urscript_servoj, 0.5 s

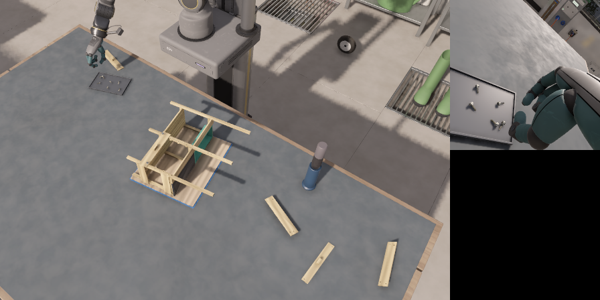R joints 70 40 13 117 -102 -29 51, 366 -261 67, 6 12 -99, 100 -2 6, 4, tips 14 27 91, 15 52 92, 6 37 62. Torso joints 572. Base. Camera 1033 854 1138, -48 -35 -81, -60 80 1
servoj([1.2182, 0.7004, 0.2340, 2.0353, -1.7851, -0.5139, 0.8941])
rq_move(241)
set_thumb([0.014, 0.027, 0.091])
set_index([0.015, 0.052, 0.092])
set_middle([0.006, 0.037, 0.062])
set_torso([0.572])
set_base([0.000, 0.000, 0.0000])

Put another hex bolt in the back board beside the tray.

servoj([0.9768, 0.7043, 0.0536, 2.1362, -1.0247, -0.4614, 0.2478])
rq_move(240)
set_middle([0.006, 0.037, 0.063])
